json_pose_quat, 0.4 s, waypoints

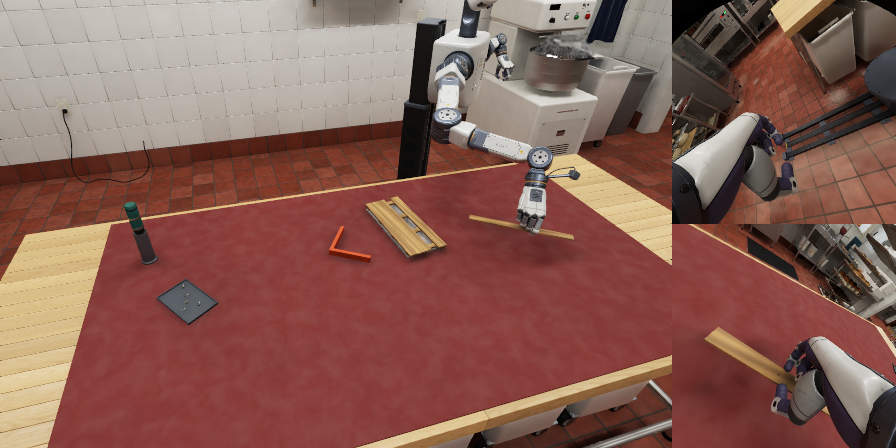R 515 -690 61, 0 0 -100, 22 -97 0, 11, tips 17 29 107, 18 64 108, 7 45 63, -10 43 56, -22 42 51. L 117 733 92, 0 0 -100, -82 58 0, 17, tips 17 -24 106, 17 -70 108, 6 -43 74, -10 -40 66, -21 -39 59. Base. Camera 498 -1867 833, -41 69 -59, 86 50 0
{"right": {"position": [0.515, -0.690, 0.061], "rotation": [0.001, 0.994, 0.113, 0.001], "gripper": 0.011, "thumb": [0.017, 0.029, 0.107], "index": [0.018, 0.064, 0.108], "middle": [0.007, 0.045, 0.063], "ring": [-0.010, 0.043, 0.056], "little": [-0.022, 0.042, 0.051]}, "left": {"position": [0.117, 0.733, 0.092], "rotation": [0.002, 0.461, -0.887, -0.001], "gripper": 0.017, "thumb": [0.017, -0.024, 0.106], "index": [0.017, -0.070, 0.108], "middle": [0.006, -0.043, 0.074], "ring": [-0.010, -0.040, 0.066], "little": [-0.021, -0.039, 0.059]}, "base": [0.000, 0.000, 0.000]}

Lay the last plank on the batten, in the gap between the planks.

{"right": {"position": [0.495, -0.671, 0.070], "rotation": [-0.002, 0.940, 0.341, 0.001], "gripper": 0.000, "thumb": [0.017, 0.034, 0.104], "index": [0.019, 0.058, 0.105], "little": [-0.021, 0.042, 0.051]}, "left": {"rotation": [0.003, 0.461, -0.887, -0.001], "index": [0.016, -0.070, 0.108]}}
